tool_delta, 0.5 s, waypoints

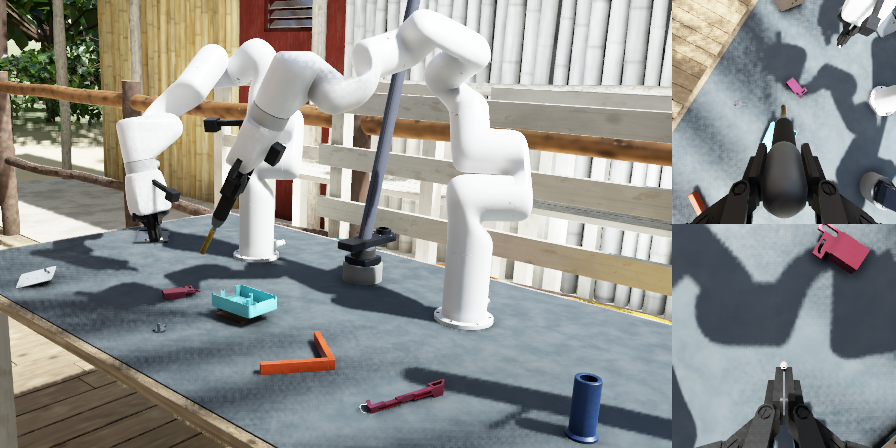R -434 410 1627, 21 97 -11, -56 3 -83, 2. L -191 230 1327, -42 87 27, 28 -16 95, 35. Camera 518, 1 22 97, 100 -4 0

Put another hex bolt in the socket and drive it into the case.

R659587537499528495498 L500500499500500500465
